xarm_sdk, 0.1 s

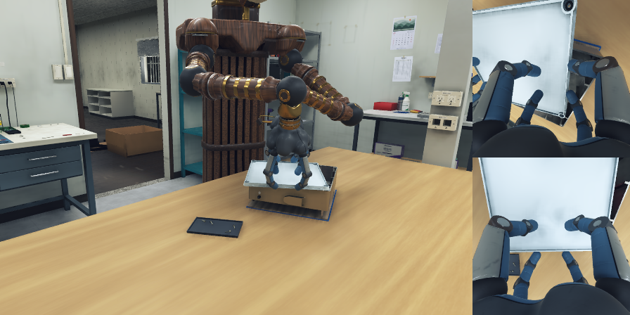R 803 -158 890, -27 15 -95, 93 30 -21, 84, tips 0 -49 179, 50 0 178, -4 54 180, -54 5 180. L 596 -47 886, 28 -16 -95, -93 -28 -23, 77, tips 0 57 180, 41 0 177, 0 -40 177, -53 10 178. Base. Camera 1654 -654 1198, -91 34 -25, 35 94 1
right.set_servo_cartesian([803.3, -158.5, 889.6, -167.4, -12.8, 104.8])
right.set_gripper_position(366)
right.move_thumb(0.0, -49.5, 179.0)
right.move_index(49.5, 0.0, 178.5)
right.move_middle(-3.6, 54.2, 180.0)
right.move_ring(-54.3, 5.1, 179.6)
left.set_servo_cartesian([596.2, -46.6, 886.4, -166.2, -13.0, -76.4])
left.set_gripper_position(337)
left.move_thumb(0.0, 56.9, 179.7)
left.move_index(41.2, -0.2, 176.7)
left.move_middle(0.0, -40.1, 176.9)
left.move_ring(-52.8, 10.0, 178.4)
base.move(0.0, 0.0, 0.0)

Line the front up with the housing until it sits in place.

right.set_servo_cartesian([793.2, -148.6, 896.1, -166.5, -14.4, 102.8])
right.set_gripper_position(295)
right.move_thumb(0.0, -49.6, 178.9)
right.move_index(49.6, 0.0, 178.4)
right.move_middle(11.4, 32.2, 172.9)
right.move_ring(-34.2, -13.5, 173.5)
left.set_servo_cartesian([605.5, -38.6, 895.0, -164.8, -14.1, -78.0])
left.set_gripper_position(266)
left.move_thumb(0.0, 42.3, 176.2)
left.move_index(37.1, -0.2, 175.2)
left.move_middle(0.0, -36.0, 175.4)
left.move_ring(-38.8, 0.3, 174.9)
base.move(-0.1, 0.1, 0.0)
